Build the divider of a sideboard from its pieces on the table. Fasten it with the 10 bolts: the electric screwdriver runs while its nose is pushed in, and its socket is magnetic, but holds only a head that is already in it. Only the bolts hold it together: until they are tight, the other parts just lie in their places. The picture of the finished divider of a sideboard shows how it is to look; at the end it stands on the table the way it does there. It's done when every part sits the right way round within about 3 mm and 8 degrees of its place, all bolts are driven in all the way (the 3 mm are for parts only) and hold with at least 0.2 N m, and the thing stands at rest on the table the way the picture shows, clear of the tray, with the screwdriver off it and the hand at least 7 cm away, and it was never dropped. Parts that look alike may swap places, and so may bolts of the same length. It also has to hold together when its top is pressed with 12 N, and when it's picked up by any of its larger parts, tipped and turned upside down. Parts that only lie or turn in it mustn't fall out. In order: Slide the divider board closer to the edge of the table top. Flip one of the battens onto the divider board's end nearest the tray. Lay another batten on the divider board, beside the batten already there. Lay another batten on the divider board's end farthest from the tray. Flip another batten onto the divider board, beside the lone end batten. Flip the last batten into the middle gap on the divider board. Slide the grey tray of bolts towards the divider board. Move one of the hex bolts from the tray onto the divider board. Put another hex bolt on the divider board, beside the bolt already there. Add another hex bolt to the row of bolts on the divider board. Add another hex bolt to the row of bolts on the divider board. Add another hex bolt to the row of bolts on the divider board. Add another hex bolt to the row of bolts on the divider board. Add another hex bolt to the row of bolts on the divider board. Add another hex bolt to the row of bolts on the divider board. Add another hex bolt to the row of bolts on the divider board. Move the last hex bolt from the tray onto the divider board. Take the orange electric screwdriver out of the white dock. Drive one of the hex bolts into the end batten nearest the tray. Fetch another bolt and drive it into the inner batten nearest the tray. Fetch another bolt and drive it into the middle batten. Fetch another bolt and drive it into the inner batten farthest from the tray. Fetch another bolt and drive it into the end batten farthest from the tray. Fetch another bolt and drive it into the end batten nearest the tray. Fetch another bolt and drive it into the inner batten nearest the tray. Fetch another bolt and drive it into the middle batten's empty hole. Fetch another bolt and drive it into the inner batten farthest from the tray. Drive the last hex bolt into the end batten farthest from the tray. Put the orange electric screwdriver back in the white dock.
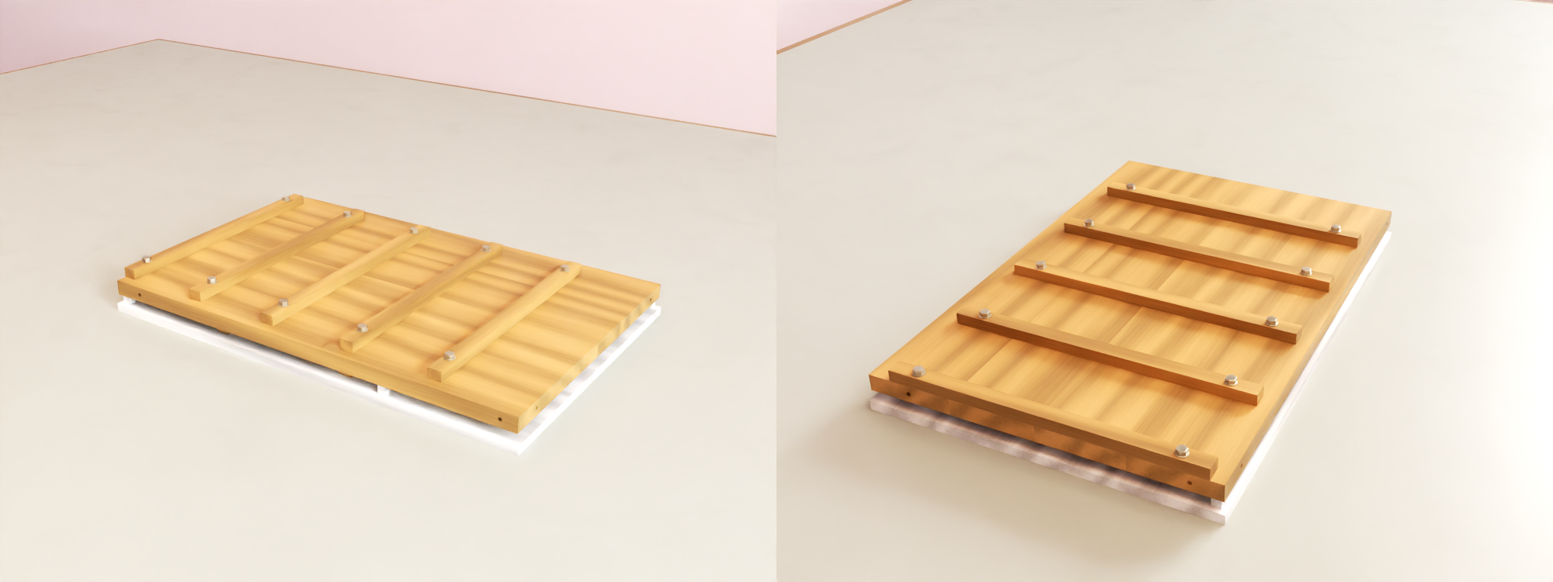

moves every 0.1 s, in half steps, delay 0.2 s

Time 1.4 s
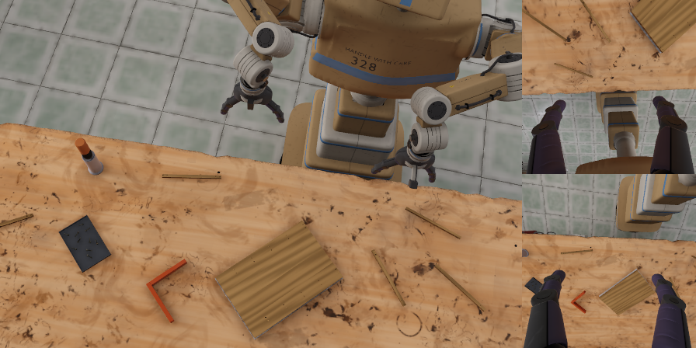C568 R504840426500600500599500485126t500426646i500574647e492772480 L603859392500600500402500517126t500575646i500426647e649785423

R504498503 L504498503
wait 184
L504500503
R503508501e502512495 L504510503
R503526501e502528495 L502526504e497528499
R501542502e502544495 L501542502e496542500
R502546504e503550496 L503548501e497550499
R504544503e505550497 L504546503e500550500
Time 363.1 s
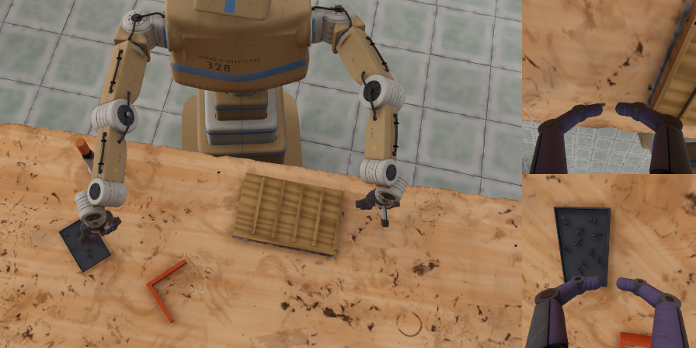C568 R395923369490599493582512556019t500482630i500518631e416849429 L596921390500600507400500500016t500517630i500484630e589837440

hold
hold
hold
hold
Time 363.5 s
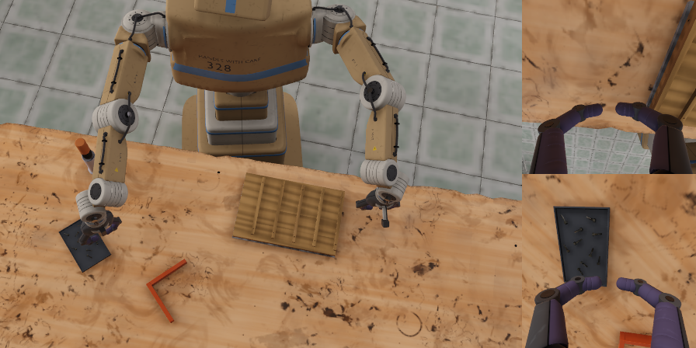C568 R395923369490599493582512556019t500482630i500518631e416849429 L596921389500600507400500500016t500517630i500484630e589837440

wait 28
R500500509
R496506513
R488514517e478500505
R483524524
R480532528
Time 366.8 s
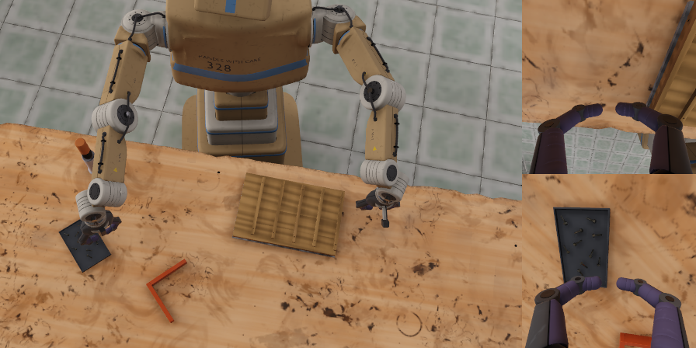C568 R395924370490599493582512556019t500482630i500518631e415849429 L596921389500600507400500500016t500517630i500484630e589837440

R481534525
R486530521
R493524517 L500498504
R498516510498500501500
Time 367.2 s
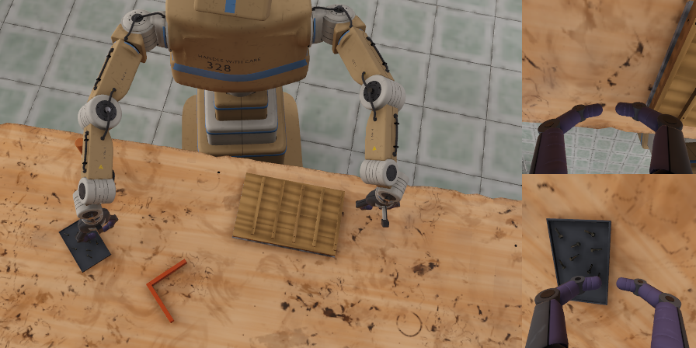C568 R391930373490599493582512556019t500482630i500518631e404849432 L596921389500600507400500500016t500517630i500484630e589837440

R500510504
R502506504
hold
hold
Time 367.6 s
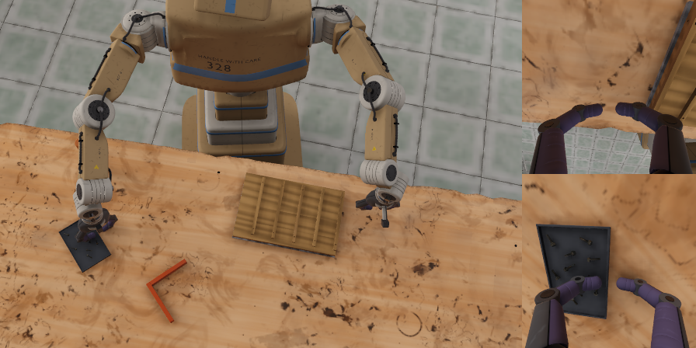C568 R390935375489599492582513556019t500482630i500518631e401851433 L596921389500600507400500500016t500517630i500484630e589837440

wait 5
R501498506
hold
R501500506
hold
hold
R501498506
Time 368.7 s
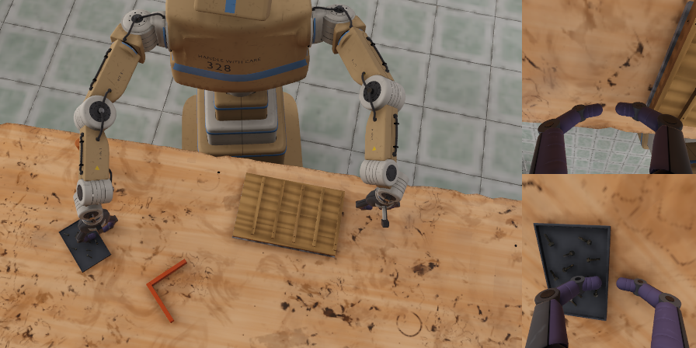C568 R390936374490599492582513556019t500482630i500518631e401851432 L596921389500600507400500500016t500517630i500484630e589837440

hold
hold
hold
hold
hold
Ri500500501
hold
R501500506
hold
R501498506
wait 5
Ri500501501
hold
hold
Re521520492
hold
Ri500501501
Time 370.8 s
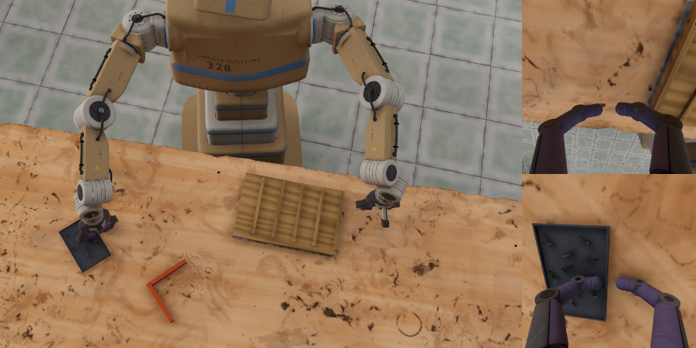C568 R390936375490599492582513556018t500482630i500517630e401851433 L596921389500600507400500500016t500517630i500484630e589837440

hold
hold
R504498507i500502501
R507498510500502500500
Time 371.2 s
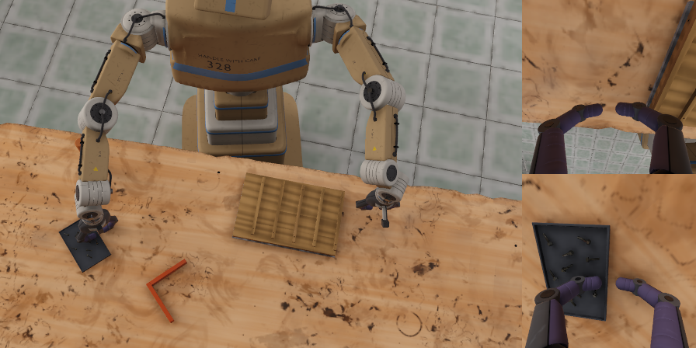C568 R390936374490599492582513556018t500482630i500517631e403853432 L596921389500600507400500500016t500517630i500484630e589837440

R511498512
R516498514500504500500
R521498514i500503501
R529498517500504500500
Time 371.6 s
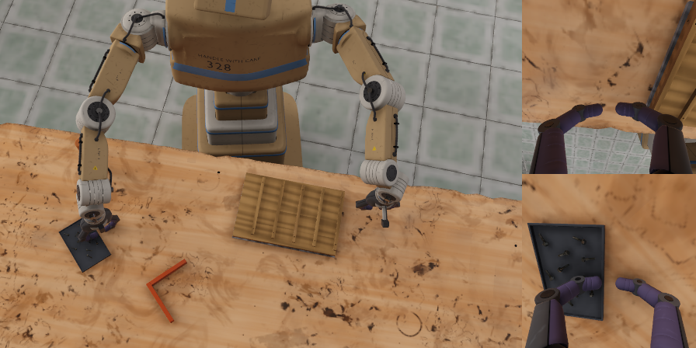C568 R392936375489599492583513555019t500481630i500517631e401852433 L596921389500600507400500500016t500517630i500484630e589837440

R538498521500506500500t500505499i500501500
R548500525502506499500t500509498i500499500
R554502527501506497500t500512496
R558502527503506496500
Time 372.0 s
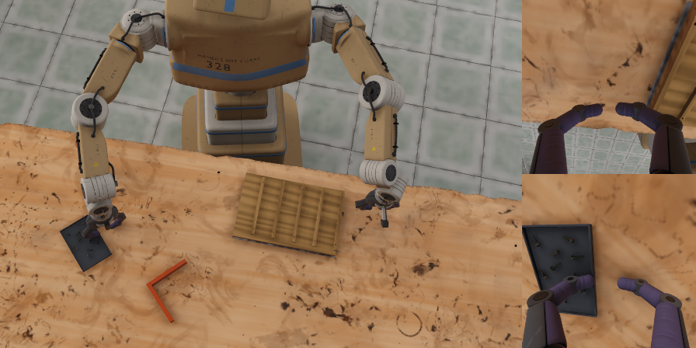C568 R396935378488599492585515551031t500471634i500519631e398851434 L596921389501600507400501500016t500517630i500484630e588837440

R560500530503504496500t500518493
R562500529503504496500t500520492
R559498528503504496500t500522491
R558498527501504497500t500521490
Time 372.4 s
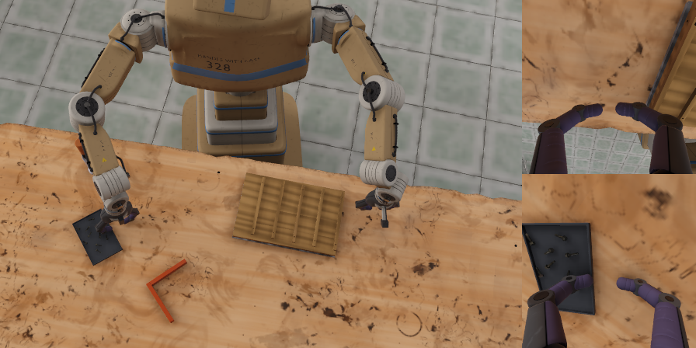C568 R406935382487599493587515547029t500472634i500518631e397851434 L596921389501600507400501500016t500517630i500484630e589837440

R557498525502504499500t500518490
R550498524502504499500t500498501
R548498525t500491505
R546498524500504500500t500490506
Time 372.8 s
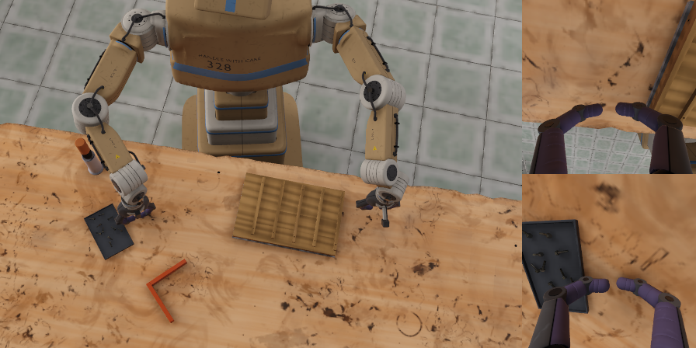C568 R418935386488599494588513545008t500494624i500518631e399852434 L596921390500600507400500500016t500517630i500484630e589837440

R547498521t500494503
R547498521
R548500523502502499500
R546500524
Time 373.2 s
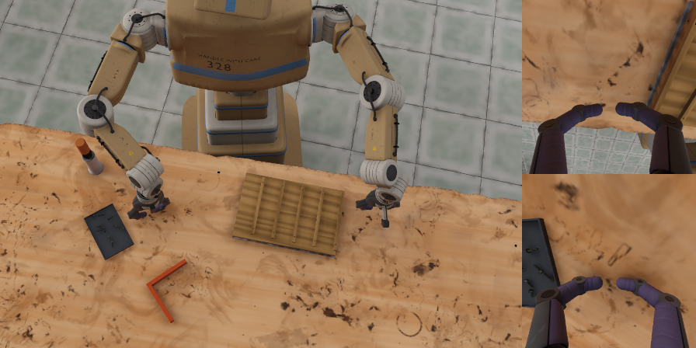C568 R428935391488599494589514543018t500483630i500518631e402852432 L596921389500600507400500500016t500517630i500484630e589837440

R546498524499502498500
R545498522
R545498522500502500500
R545498522
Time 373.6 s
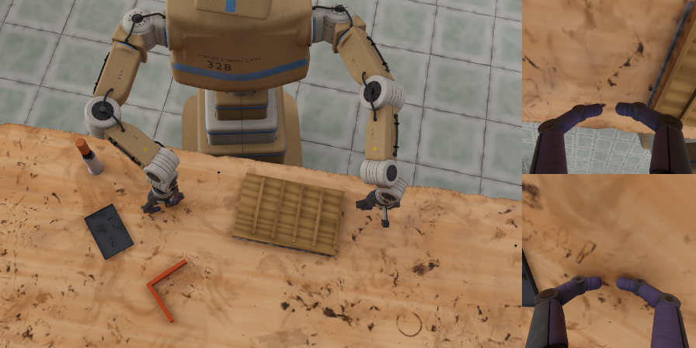C568 R438935395488599494590513541019t500482630i500518631e407851431 L596921389500600507400500500016t500517630i500484630e589837440

R545498522
R547498521
R545498522
R542500521502502499500
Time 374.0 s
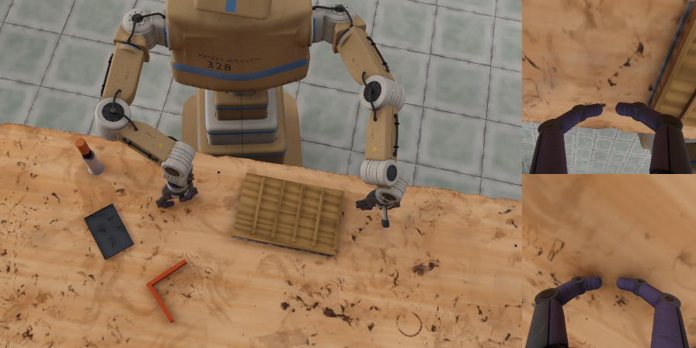C568 R448935400488599494590514541019t500482630i500518631e413851429 L596921389500600507400500500016t500517630i500484630e588837440

R539500519
R530498516
R522498513
R513498509
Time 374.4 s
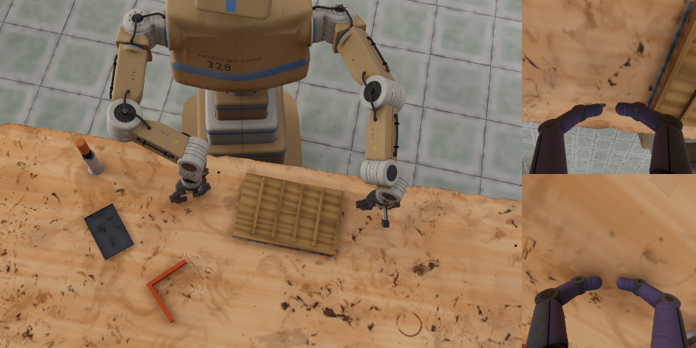C568 R457936403488599495591513540019t500482630i500518631e421851428 L596921389500600507400500500016t500517630i500484630e588837440

R507498505
hold
hold
Ri500500499
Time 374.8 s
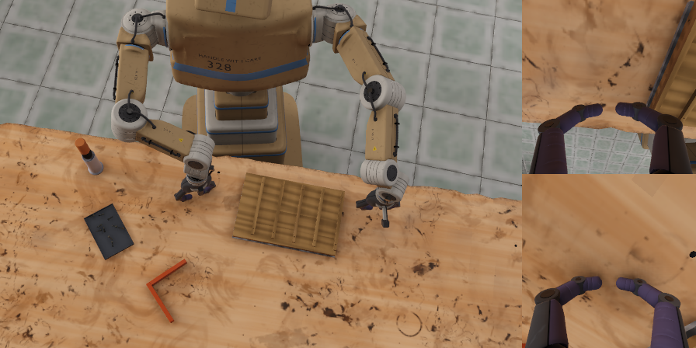C568 R461936405488599495591513540018t500482630i500517631e424850428 L596921389500600507400500500016t500517630i500484630e588837440

hold
hold
hold
R499498503i500500501
hold
hold
hold
hold
Ri500501500
hold
hold
hold
hold
hold
hold
Ri500501501
hold
hold
hold
hold
hold
hold
hold
hold
hold
hold
hold
hold
hold
hold
hold
hold
hold
Ri500502501
hold
hold
hold
hold
hold
hold
hold
hold
Ri500501501
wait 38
R499494503e503488501
R499488503
R497478504e504472503
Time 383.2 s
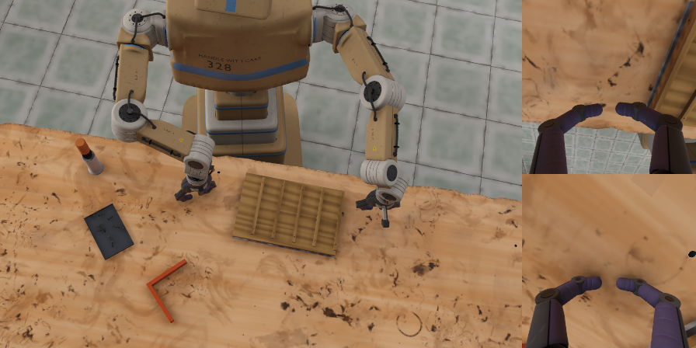C568 R461936405488599495591513540019t500482630i500517631e424850428 L596921389500600507400500500016t500517630i500484630e588837440

R491468500i500500499e498460505
R479466495499498498500i500499499e490458507
R465466484e479460508
R444472473501496497500e470462511
